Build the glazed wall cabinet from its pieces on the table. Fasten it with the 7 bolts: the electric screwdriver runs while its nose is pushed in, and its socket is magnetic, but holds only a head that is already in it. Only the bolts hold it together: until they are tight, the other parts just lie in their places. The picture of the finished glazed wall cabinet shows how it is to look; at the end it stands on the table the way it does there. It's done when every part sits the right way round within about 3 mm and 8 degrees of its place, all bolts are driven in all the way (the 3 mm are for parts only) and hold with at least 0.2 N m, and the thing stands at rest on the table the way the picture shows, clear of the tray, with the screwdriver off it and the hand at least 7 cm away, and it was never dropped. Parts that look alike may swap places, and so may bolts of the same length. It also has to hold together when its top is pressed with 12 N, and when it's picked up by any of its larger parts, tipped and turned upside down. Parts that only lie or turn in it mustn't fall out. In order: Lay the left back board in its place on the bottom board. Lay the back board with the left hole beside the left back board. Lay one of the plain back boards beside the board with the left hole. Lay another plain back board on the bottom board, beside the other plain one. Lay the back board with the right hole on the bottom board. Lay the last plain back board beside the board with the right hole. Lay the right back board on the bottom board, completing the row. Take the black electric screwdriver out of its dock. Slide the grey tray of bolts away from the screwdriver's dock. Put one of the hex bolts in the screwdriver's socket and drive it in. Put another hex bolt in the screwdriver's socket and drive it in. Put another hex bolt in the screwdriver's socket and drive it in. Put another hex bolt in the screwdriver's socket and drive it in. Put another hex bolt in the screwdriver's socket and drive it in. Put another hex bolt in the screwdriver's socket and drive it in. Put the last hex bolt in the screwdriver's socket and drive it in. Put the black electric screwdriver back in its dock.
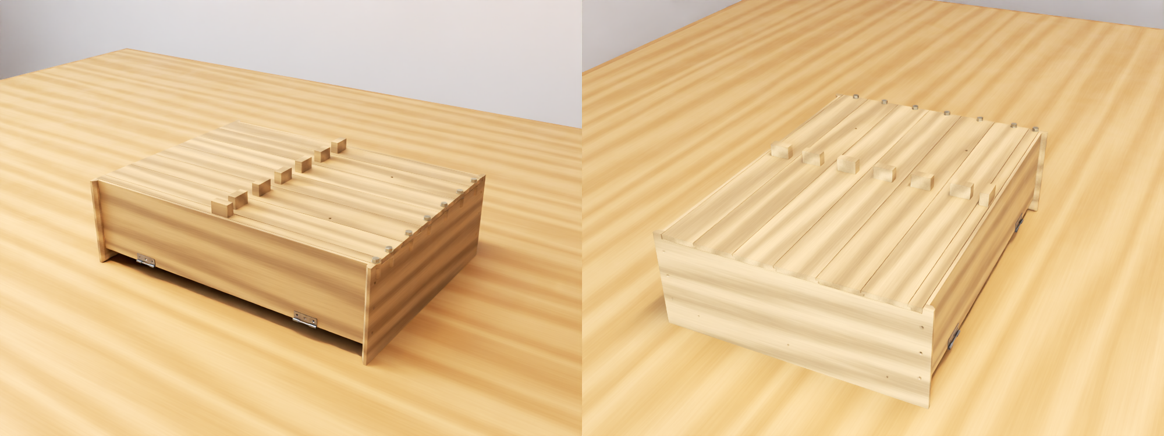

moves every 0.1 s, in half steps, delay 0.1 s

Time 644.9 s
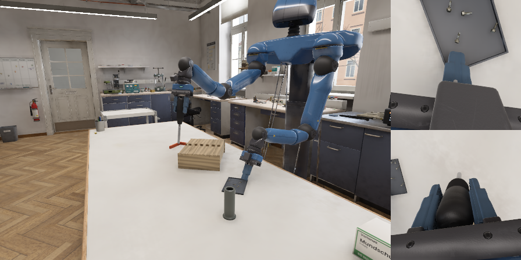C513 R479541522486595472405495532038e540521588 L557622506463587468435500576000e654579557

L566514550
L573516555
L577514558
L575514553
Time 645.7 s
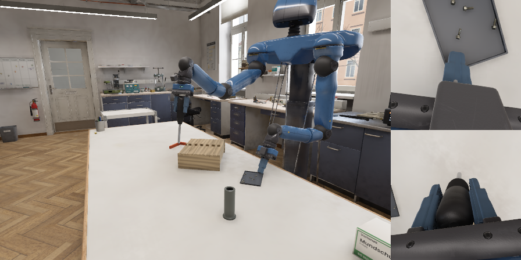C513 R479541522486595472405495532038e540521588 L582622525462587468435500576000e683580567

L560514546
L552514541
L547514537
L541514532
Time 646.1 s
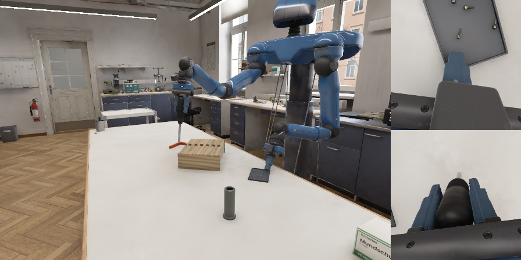C513 R480541522486595472405495532038e540521588 L592622533463587468435500576000e694578568

L538514528
L534514523
L530512519
L525512514
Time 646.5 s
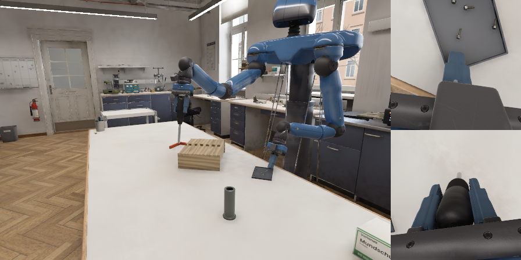C513 R479541522486595472405495532038e540521588 L597622537463587468435500576000e699577568

hold
hold
hold
hold
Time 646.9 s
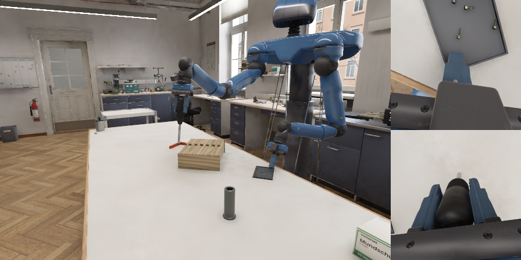C513 R479541522486595472405495532038e540521588 L598622538463587468435500576000e699577568

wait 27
L513502507
L513480507
L511458507
L505446507
L502460502
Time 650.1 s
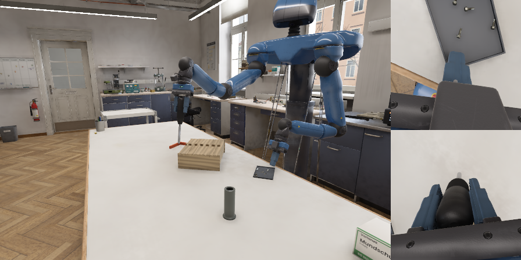C513 R480541522486595472405495532038e540521588 L600616539464588469435500576000e699577568

L498480500
hold
L500500500
hold
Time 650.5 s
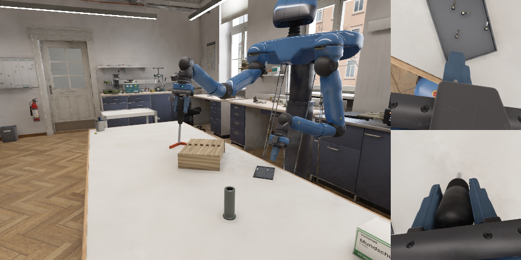C513 R480541522486595472405495532038e540521588 L599612539465588469435500576000e698577567

hold
hold
R502492502 L500494500
R500482500 L500484500e500484500
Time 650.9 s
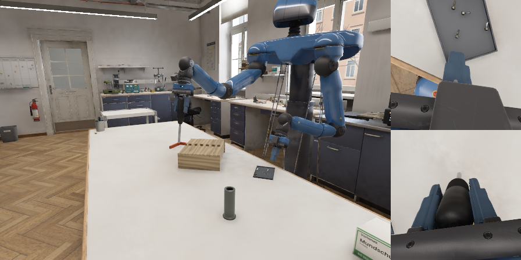C513 R480541523486595472405495532038e540521588 L600612539465588469435500576000e698577567

R500468500 L500470500e500468500
R502454502e500458500 L502460502e500456500
R504446502e500452500 L502450502e500448500
R502438502e500442500 L502442500e500440500
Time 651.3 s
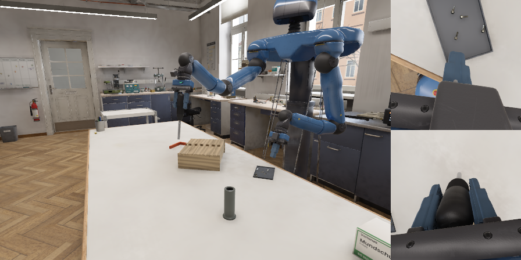C513 R480533523486595472405495532038e540513588 L599604539465589469435500576000e698569567

R502434500e502434500 L500436500e500430500
R500432500e502428502 L500432500e500420500
R502432500e504426504 L500432500e502410500
R502432502e505426507 L500434500e504402500
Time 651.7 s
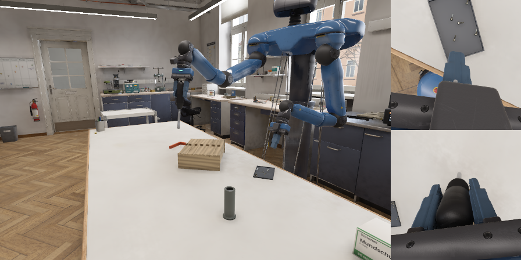C513 R479519522486595473405495532038e539499587 L600590539464588469435500576000e697559567

R502436502e507428507 L500440500e504396500
R502444502e509432509 L500446500e506394501
R502454502e509442509 L498456502e506398501
R502466502e511452509 L498468502e506408501
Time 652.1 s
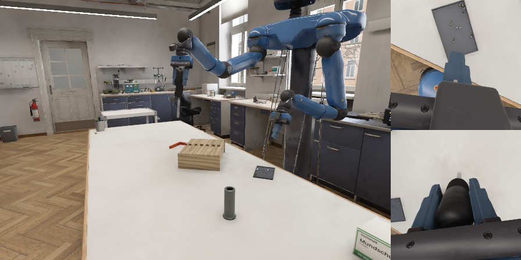C513 R480506522486595473405496532038e539488587 L600577539464588469435500576000e697549567

R502480502e511466509 L498480500e506422501
Re509480509 Le506442501
Le504464500
hold
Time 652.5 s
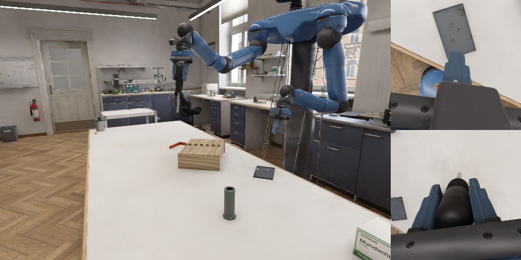C513 R480503523486595472405495532038e540484588 L599574539465588469435500576000e698539567

R502496500
hold
hold
hold
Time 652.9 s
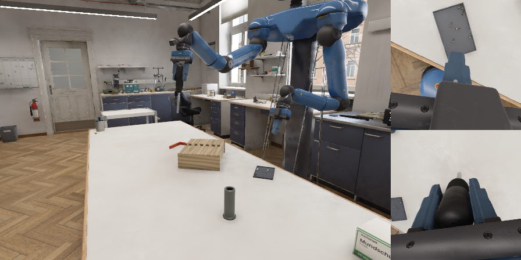C513 R480503522486595472405495532038e540484588 L599574539465588469435500576000e698539567

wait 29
L502500500
R513504507498496502500 L496514498502502496500
R529514515496488502500 L488532495507504491514
R544532522492482503500 L481552490514506483506
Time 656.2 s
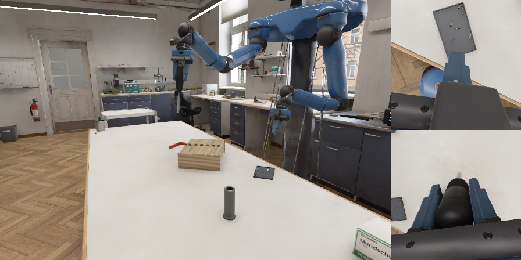C513 R482504523486595471405495530038e542489589 L599576538467590471436501577000e695540568

R555544529490476503500 L477570488516508477507
R565550534490472503500 L476580482518508476500
R569548535487470505500 L478584478519508474508
R571548537487470505500 L478584478519510474500
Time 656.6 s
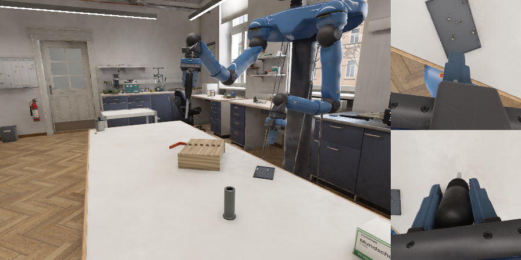C513 R494514530489591461401493512038e550509598 L594593535481597485440501580000e679543566

R569548539488470503500 L478582482520510476503
R567548536488470503500 L483574484516508479500
R567550533487470505500 L489566489511504485500
R571550533487470505500 L493554493507502491500
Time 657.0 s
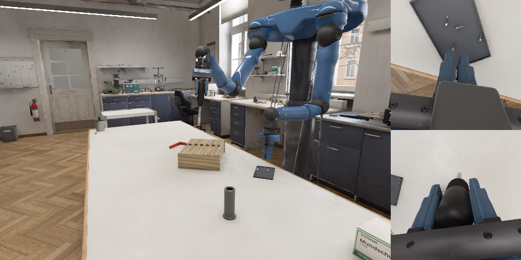C513 R509525537496587450401490491038e561524610 L589610531498600498446500584007e663543560

R575548535487470505500 L496542496
R575548537488472503500 L500524498
R573550537488472503500
R573552535487470505500
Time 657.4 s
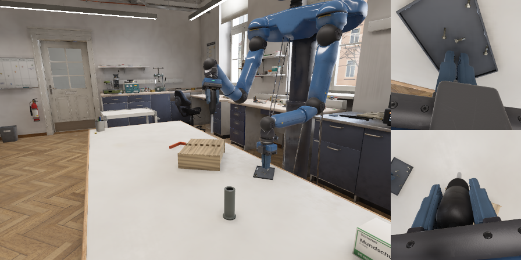C513 R525536545505582442406485471038e574535623 L588618530501600501446500584007e660542559

R573552535487470505500
R571550535487472505500
R571550537487472505500
R571550535489470505500
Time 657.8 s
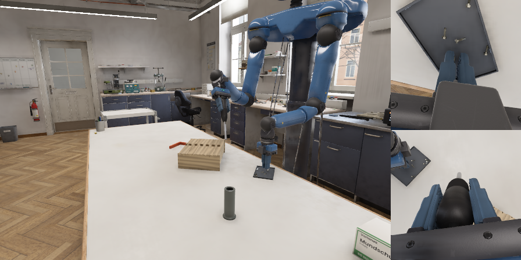C513 R540548552515576437415477452038e589541635 L588618530501600500446500584007e660542559

R567550533489472505500
R554540527490478503500
R538524520494484501500
R521510512
